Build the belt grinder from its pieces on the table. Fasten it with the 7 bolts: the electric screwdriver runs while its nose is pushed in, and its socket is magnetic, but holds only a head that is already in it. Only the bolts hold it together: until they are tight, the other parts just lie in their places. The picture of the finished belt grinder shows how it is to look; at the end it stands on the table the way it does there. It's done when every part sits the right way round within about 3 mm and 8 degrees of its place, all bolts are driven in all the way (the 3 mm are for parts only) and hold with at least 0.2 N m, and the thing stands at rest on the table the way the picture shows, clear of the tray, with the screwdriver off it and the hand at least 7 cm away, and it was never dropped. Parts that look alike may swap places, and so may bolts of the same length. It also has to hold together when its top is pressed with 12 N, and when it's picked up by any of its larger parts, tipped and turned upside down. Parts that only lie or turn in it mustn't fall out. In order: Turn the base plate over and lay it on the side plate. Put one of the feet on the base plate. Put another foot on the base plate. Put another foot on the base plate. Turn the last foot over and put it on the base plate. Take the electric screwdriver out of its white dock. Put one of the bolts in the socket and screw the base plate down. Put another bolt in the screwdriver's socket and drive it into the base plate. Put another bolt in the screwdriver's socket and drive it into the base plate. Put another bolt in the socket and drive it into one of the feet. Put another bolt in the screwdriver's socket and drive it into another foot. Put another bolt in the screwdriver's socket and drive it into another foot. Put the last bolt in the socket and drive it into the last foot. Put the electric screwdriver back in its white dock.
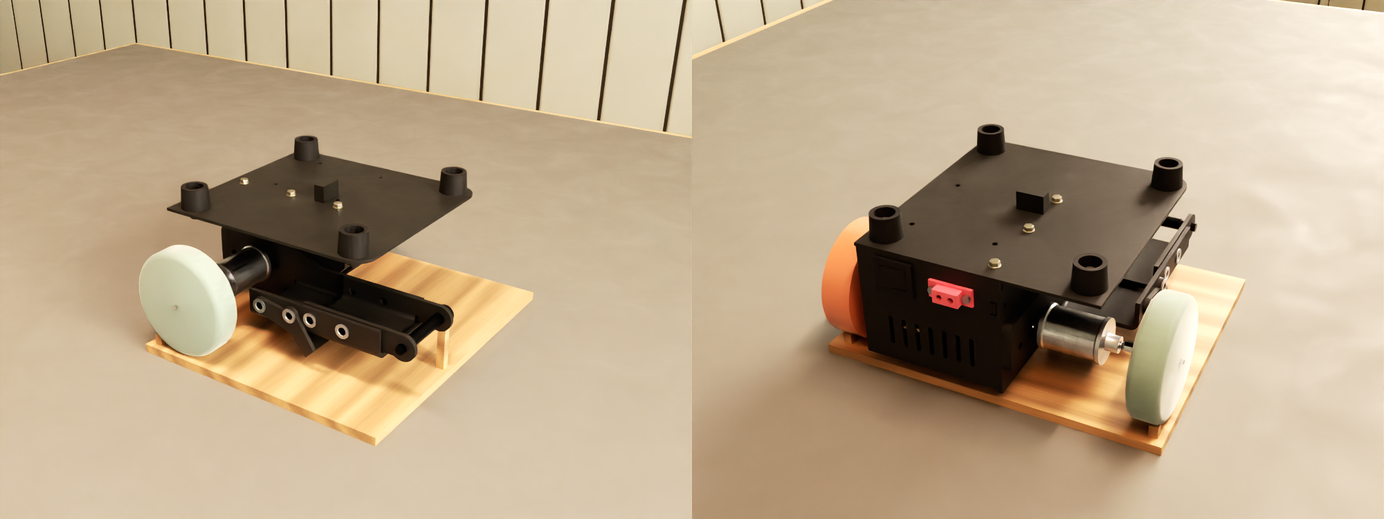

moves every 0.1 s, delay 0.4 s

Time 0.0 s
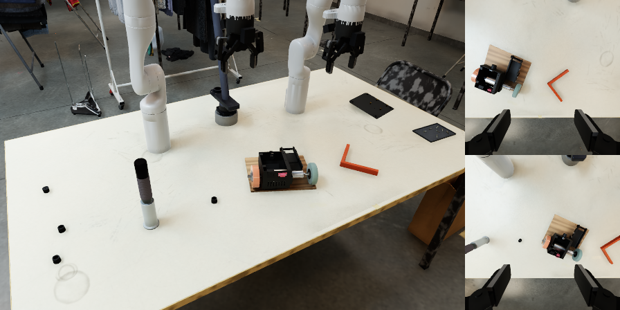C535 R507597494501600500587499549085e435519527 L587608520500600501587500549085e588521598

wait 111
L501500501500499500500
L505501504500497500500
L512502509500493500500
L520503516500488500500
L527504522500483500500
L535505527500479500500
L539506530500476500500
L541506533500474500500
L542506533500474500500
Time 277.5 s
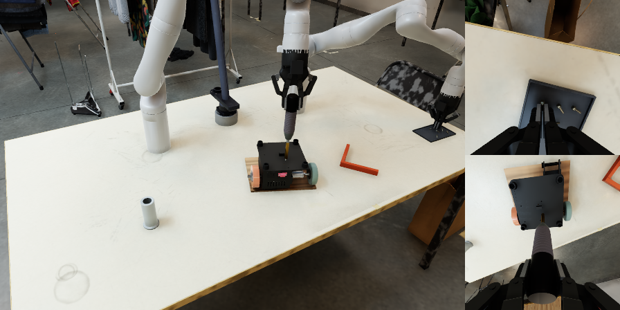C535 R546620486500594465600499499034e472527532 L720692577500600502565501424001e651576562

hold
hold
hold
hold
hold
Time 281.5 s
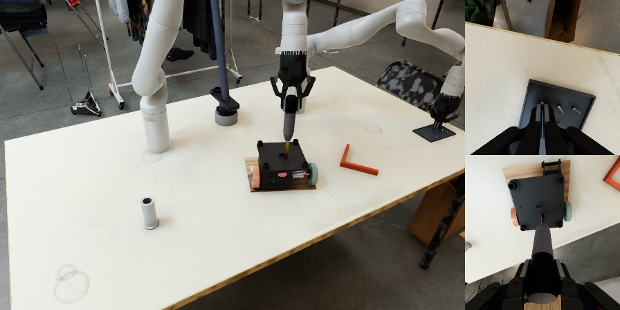C535 R545622486502594465600498500034e470527523 L720692577500600502565501424001e651576562

R500505500
hold
R500506500
hold
hold
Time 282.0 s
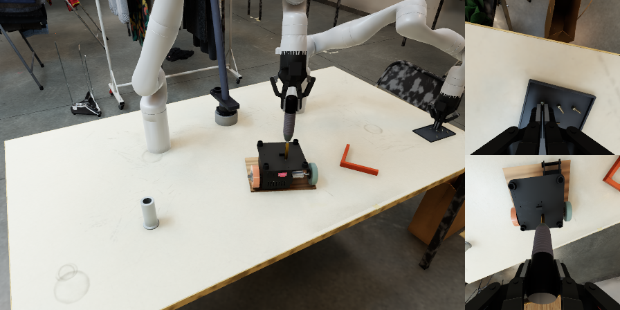C535 R545622486502594465600498500034e470527523 L720692577500600502565501424001e651576562

hold
hold
hold
Re499502482
hold
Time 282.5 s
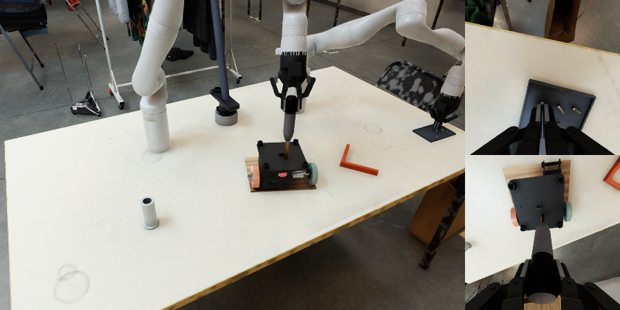C535 R545622486501594465600498500034e470527523 L720692577500600502565501424001e651576562

hold
hold
hold
R499505500
R499506500
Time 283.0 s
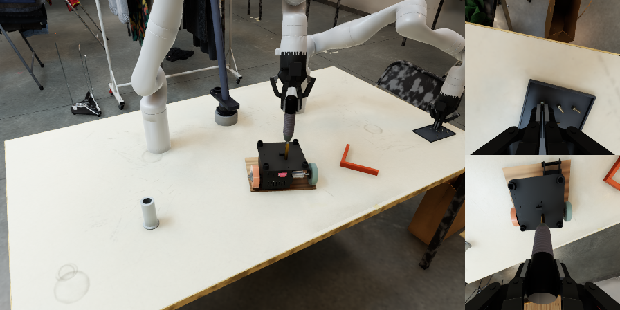C535 R545622486502594465600498500034e469527519 L720692577500600502565501424001e651576562

hold
hold
hold
R500506500
hold
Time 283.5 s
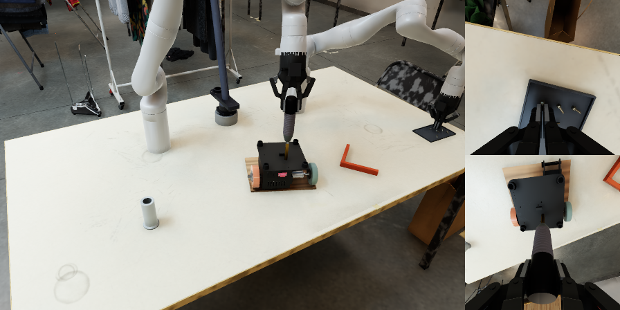C535 R545622486502594465600498500034e469527519 L720692577500600502565501424001e651576562

hold
hold
hold
R499506500
hold
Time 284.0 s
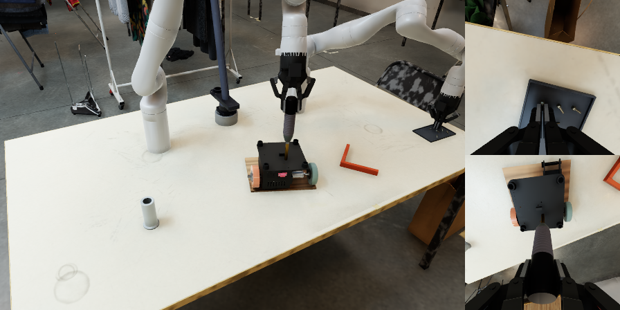C535 R545623486502594465600498500034e469527519 L720692577500600502565501424001e651576562

hold
hold
hold
Re502502492
hold
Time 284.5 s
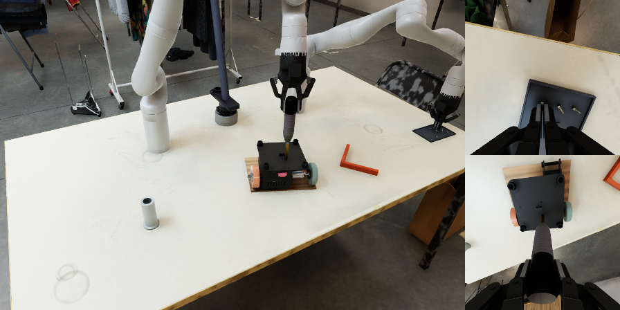C535 R545623486502594465600498500034e469527519 L720692577500600502565501424001e651576562

hold
hold
hold
hold
hold
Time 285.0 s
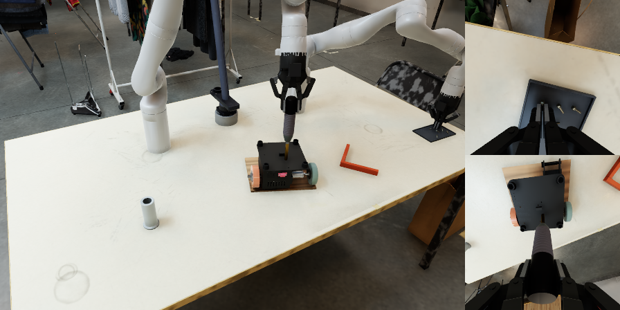C535 R545623486502593465600498500034e469527517 L720692577500600502565501424001e651576562

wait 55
R500505500 L500499500
R500504500 L500496500
R500501500 L498491499500502500500
R500497500 L494487496500506500500
R500491501 L486485492501512499500
R499486501 L478483488501519499500
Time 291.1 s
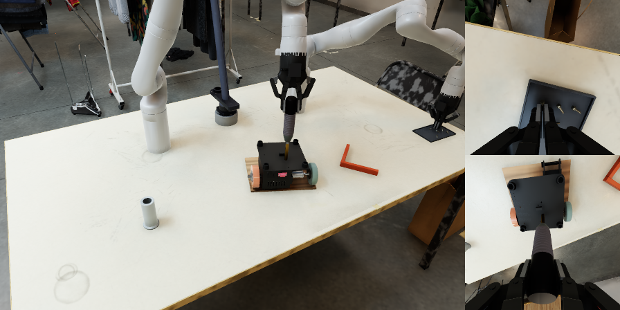C535 R545623486502594465600498500034e469527517 L720692577500600502565501424001e651576562

R500479502502500499500 L472483484501525498500e472467497
R503478503503500497500 L468484483501529498500e470462504
R504483505503500496500 L464485481501532498500
R505486508504500494500 L461484480501534497500
R505490508506500493500 L461484480501535497500
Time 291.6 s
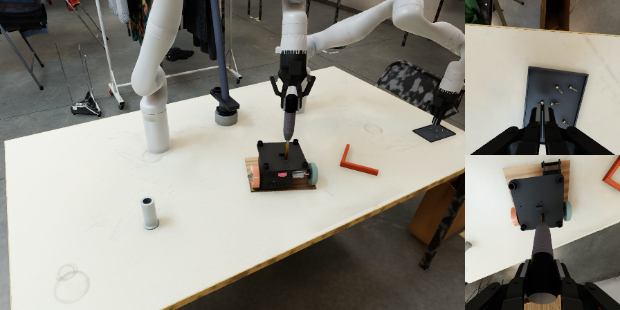C535 R545620486501594465600498500034e468527517 L715685574502600502552501414001e645569560

R505493508507500492500 L461483480500535498500
R506494510507500492500 L462482480500535498500
R506495510506500492500 L462483480499536498500
R505498510506500492500 L462483480499537498500
R505500510507500492500 L463483480498536498500
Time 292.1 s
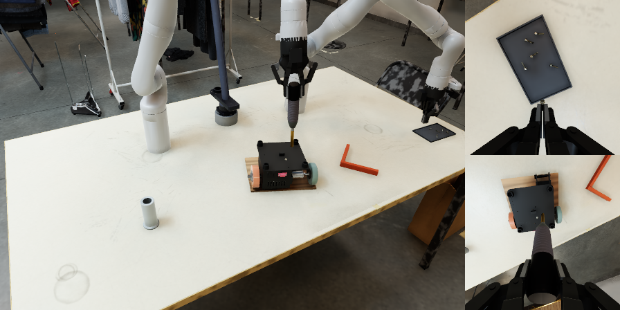C535 R547612489509596472600490499034e463525517 L696677564507600500495501400001e628550563

R504504509507500493500 L464483479498536498500
R505507509507500492500 L465485480498535499500
R505513510507500492500 L467487482497533499500
R506516510507499492500 L469490485495530499500
R506519510507499492500 L470493488494527500500
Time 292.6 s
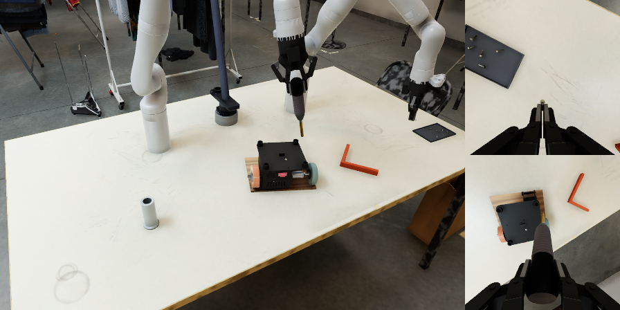C535 R550611494523596483597476497034e456523517 L676668554509599493435501424001e613535574

R505522509507500492500 L471496489494524500500
R505522509507500492500 L473500491493521500500
R506521509507500492500 L474504494492519501500
R506520509507500493500 L476506496491517502500
R506521510506500494500 L477506497491516503500e516501522
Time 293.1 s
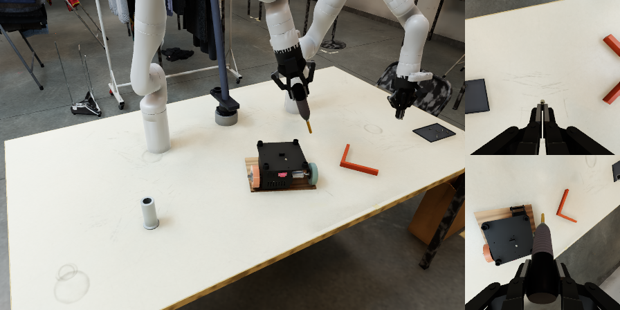C535 R553620499537593496592462494034e450522516 L657662545504598481403500477001e605527587

R507520509505500495500 L477506497491515504500
R508519509504500496500 L476507497491515505500
R508515508 L475508497491515505500e526508519
R507512507 L473508497490516507500e533511523
R505508506 L471509496489517508500
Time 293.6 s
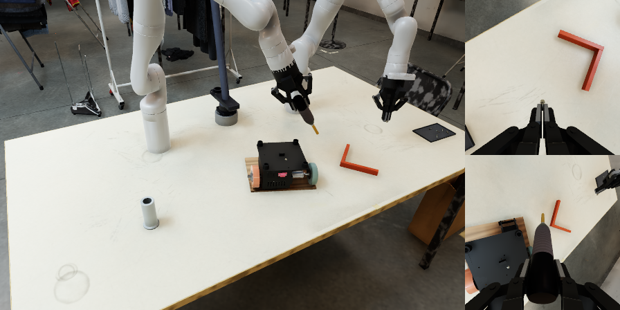C535 R556630503548588505587453489034e451523512 L645664542495595469400497507001e608526595

R504505504 L469510495489519510500
R502502502501500499500 L466511495488520511500
R501500501 L463511494487522514500
R500499500 L459512492487524517500
L456514490488525519500
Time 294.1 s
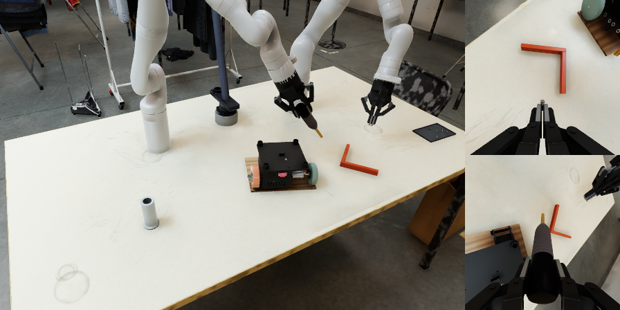C535 R560639507551586508586450487034e457525508 L629668540473587458409491540001e626533605

L455516490490524520500
L456517490492521519500
L463515492494516515500
L470512493497511511500
L479508494498506506500
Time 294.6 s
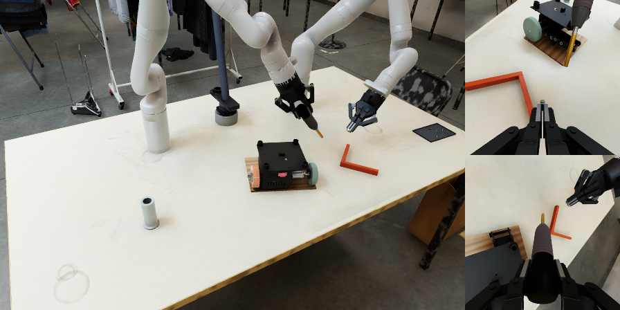C535 R560639508551585508586450487034e457525508 L608674536434564461438482576001e654557603

L486506496
L494504498
hold
L500500500
hold
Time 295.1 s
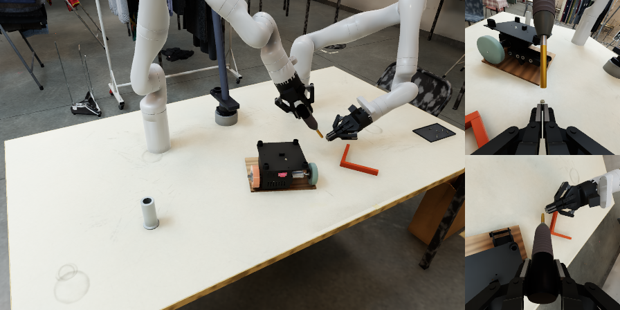C535 R560639508551586508586450487034e457525508 L592680533415545474460478589001e665575593

hold
hold
hold
hold
hold
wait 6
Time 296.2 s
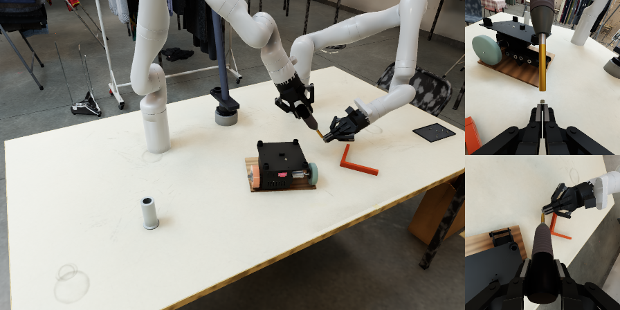C535 R560639508551586508586450487034e457525508 L591681533415546473460478589001e665575593

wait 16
R502500501
R504502503
R505504504
R504503503
R502502501
R502501502 L500499500
R502500502
R502499502
R502499501 L500499500501501497500
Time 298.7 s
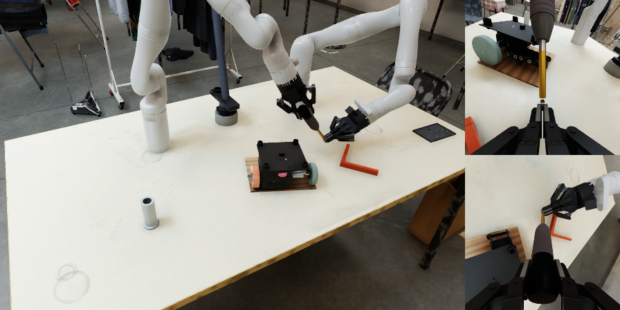C535 R562641509551586508586450487034e459526507 L591681533415546473460478589001e665575593

L500499500503502494500
R501499501 L500498499505503489500
L500497500507504486500
L500496500508505484500
R501501501 L500497499508504485500
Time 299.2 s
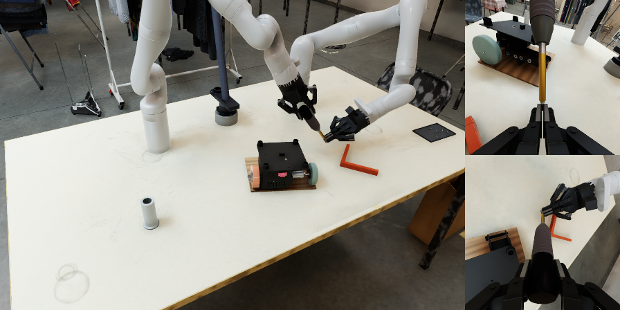C535 R563641509551586508586450487034e460526508 L591681533416547474460478589001e664574592

R502503502 L500497499505503489500
R503505503 L499498500502502494500
R504505505 L498498500
R506504505 L497498499500500500500
R505502504
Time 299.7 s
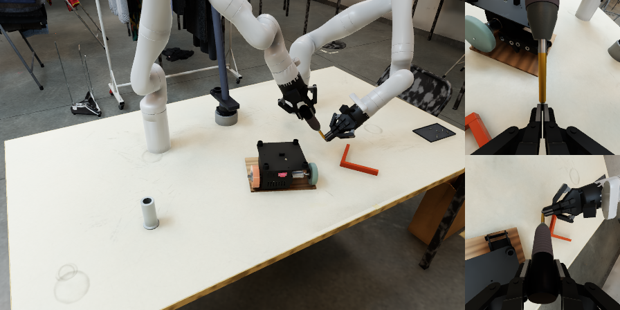C535 R563641509551586508586450487034e460526508 L592680533429569486460477589001e648556583

R503500502 L496497499500500501500
R500499501501500498500
R498499500
R497500499
hold
